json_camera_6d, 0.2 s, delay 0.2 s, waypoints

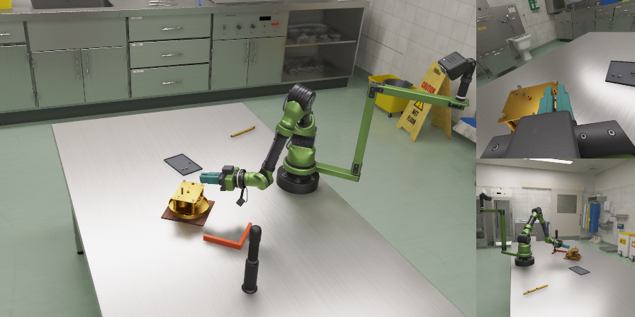R -122 70 1802, -95 -2 31, 28 -45 85, 9. Camera 1079, 7 -87 -50
{"arm": {"position": [-0.122, 0.070, 1.802], "rotation": [-0.127, -0.891, -0.436, 0.281, -0.454, 0.845], "gripper": 0.009}}

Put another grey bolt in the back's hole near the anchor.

{"arm": {"position": [-0.123, 0.073, 1.804], "rotation": [-0.129, -0.891, -0.436, 0.281, -0.454, 0.845], "gripper": 0.008}}
